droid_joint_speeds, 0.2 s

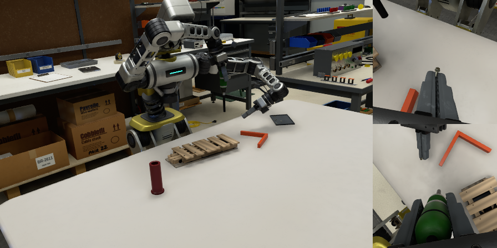R joints 134 -3 -94 97 -55 67 32, 279 149 1046, 12 24 -96, 91 -42 1, 31. L joints 62 69 -78 97 131 -94 45, 305 255 839, -55 -61 -57, -50 79 -37, 2. Torso joints 327. Base. Camera 1396 -961 1398, -74 58 -34, 63 77 -7

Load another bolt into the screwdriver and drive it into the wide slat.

[0.00, 0.00, 0.00, 0.00, 0.00, 0.00, 0.00, 0.81, -0.09, -0.24, -0.05, -0.06, 0.35, 0.01, 0.55, 1.00, 0.000, 0.000, 0.000, 0.00]
